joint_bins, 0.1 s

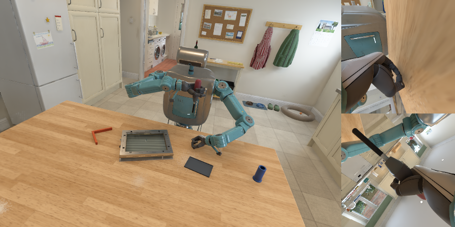R joints 99 22 -65 102 -57 24 62, 501 136 1156, 57 82 2, -82 56 7, 0, tips 35 63 103, 20 36 69, 6 35 69. L joints 65 44 -61 89 121 -82 -150, 470 118 765, 20 -73 -65, 97 26 1, 0, tips 17 -37 106, 19 -53 108, 7 -44 68. Torso joints 171. Base. Camera 1406 153 1501, -86 -18 -48, -26 96 10

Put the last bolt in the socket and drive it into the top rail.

128 128 128 128 128 128 128 0 128 128 128 128 128 128 128 128 128 128 128 128 128 128 128 128 0 128 129 128 128 127 128 128 128 128 128 128 128 128
